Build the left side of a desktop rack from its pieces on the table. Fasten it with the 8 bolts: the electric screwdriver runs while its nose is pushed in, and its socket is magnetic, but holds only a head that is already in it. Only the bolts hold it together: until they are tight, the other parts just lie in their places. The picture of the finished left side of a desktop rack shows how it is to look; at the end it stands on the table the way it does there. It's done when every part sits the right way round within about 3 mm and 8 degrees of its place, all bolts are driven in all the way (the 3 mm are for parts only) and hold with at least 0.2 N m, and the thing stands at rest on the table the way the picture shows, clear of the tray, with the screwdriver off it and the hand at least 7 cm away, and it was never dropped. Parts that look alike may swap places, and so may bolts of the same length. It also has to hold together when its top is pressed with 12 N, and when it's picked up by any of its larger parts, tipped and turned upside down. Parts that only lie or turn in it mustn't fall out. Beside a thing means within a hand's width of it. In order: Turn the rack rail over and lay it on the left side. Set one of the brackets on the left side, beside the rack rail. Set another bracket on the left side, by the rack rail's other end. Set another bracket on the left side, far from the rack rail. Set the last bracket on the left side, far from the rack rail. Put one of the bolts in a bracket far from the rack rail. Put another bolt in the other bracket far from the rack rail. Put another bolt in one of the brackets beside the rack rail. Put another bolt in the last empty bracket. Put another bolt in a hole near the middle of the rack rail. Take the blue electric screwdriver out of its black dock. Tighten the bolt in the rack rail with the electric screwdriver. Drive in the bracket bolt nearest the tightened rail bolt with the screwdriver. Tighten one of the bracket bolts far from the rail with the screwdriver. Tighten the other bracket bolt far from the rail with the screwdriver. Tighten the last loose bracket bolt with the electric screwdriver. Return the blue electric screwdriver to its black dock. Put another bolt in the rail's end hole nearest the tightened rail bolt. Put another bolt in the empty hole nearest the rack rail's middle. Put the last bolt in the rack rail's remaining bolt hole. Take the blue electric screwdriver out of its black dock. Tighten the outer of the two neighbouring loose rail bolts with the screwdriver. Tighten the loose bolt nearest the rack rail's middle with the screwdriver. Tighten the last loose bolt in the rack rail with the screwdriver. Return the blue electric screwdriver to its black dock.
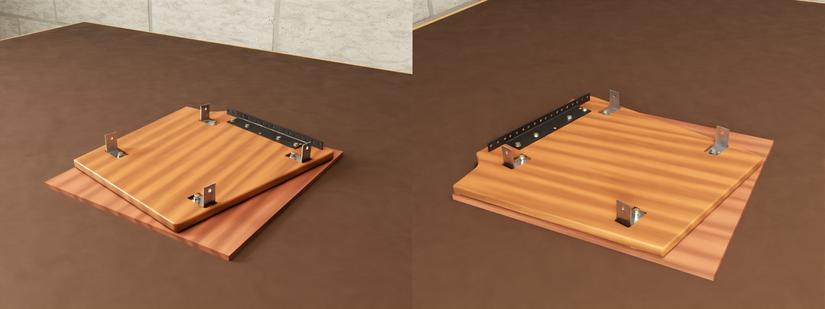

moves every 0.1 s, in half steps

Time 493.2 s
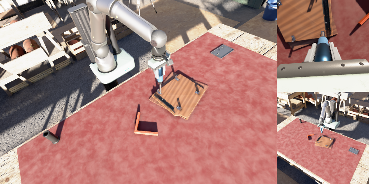C551 R509658397500600496418498443032e440569450

R499506504
R499514510
R499514510
R499510506
R500506502
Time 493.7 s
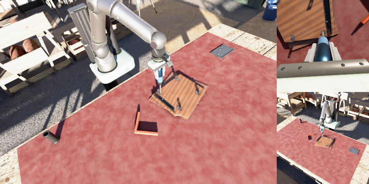C551 R509661399500600496418498443032e440569450

R500504502
R498504502
R498504502
R500502500
R502502500
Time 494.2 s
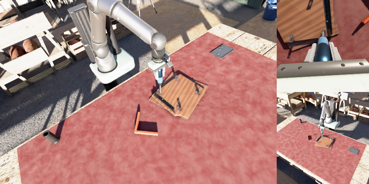C551 R509662399500600496418498443032e440569450

hold
R502500500
R502500500
R504498501
R502498502
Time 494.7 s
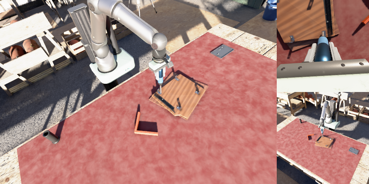C551 R510663399500600496418498443032e441569450

R502498502500500500500
R506500503499500504500
R511500507495500509500
R515500506493500511500
R515498506495500511500
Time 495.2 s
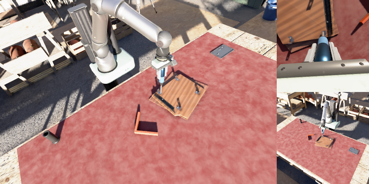C551 R512663400493599493418490444032e444570450

R517502506496500513500
R517502506496500513500
R517502506496500513500
R517504508496500513500
R517504508496500513500
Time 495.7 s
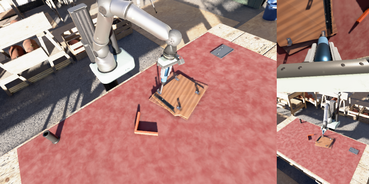C551 R517664402479597488420476444032e452574449

R517504506496500513500
R513504504497500508500
R508502503499500504500
R504500503500500502500
R504500501500500502500
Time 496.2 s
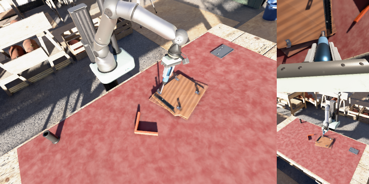C551 R519665403472595485422469445032e458578449

hold
R498498500502500498500
R490494497505500489500
R481492494506500483500
R475490493508500481500
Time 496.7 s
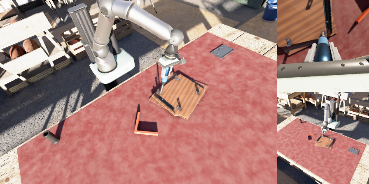C551 R516664402480597488420477444032e454575449

R473490493508500481500
R473490491508500481500
R475492491508500483500
R476494489508500483500
R477496491506500483500
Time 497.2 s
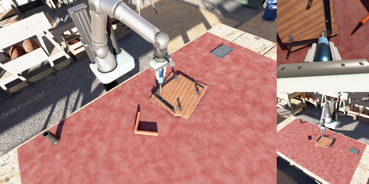C551 R509663399498600495418496443032e442569450

R485498494503502490500
hold
R500500500
R498500502
hold
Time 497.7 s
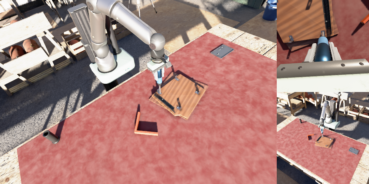C551 R508663399501600495417498444032e439568451

hold
hold
hold
hold
hold
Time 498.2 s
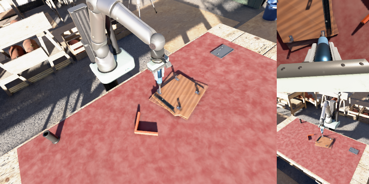C551 R508663399501600495417498444032e439568451

hold
hold
hold
hold
hold
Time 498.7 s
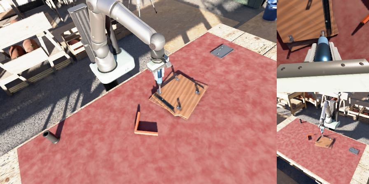C551 R508663399501600495417498444032e439568451

hold
hold
hold
hold
hold
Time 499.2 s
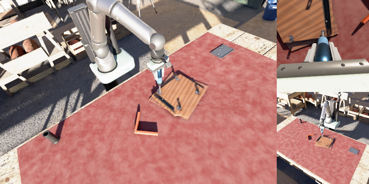C551 R508663399501600495417498444032e439568451

hold
hold
hold
hold
hold
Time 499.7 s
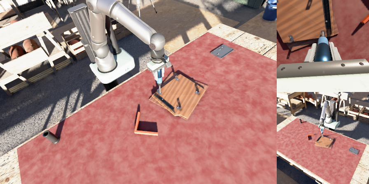C551 R508663399501600495417498444032e439568451

hold
hold
hold
hold
hold
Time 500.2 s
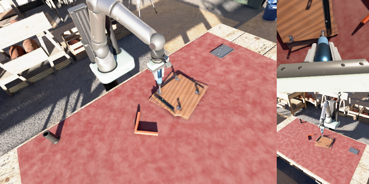C551 R508663399501600495417498444032e439568451

hold
hold
hold
hold
hold
